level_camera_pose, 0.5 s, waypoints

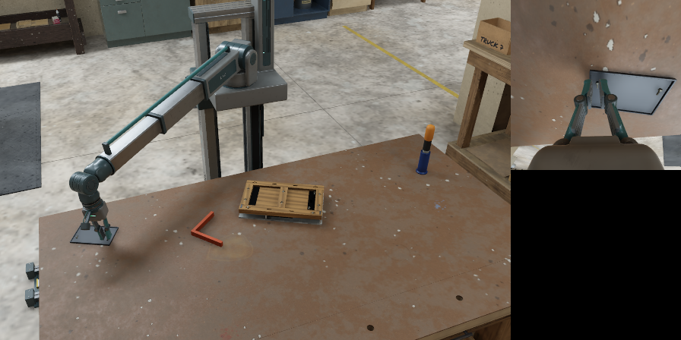R -555 1173 1324, 12 99 0, -99 12 2, 12. Base. Camera 1209, -1 56 83, 100 2 0
R361793581512599500401512502012 B500500500

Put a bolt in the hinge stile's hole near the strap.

R361797580511599500401511503012
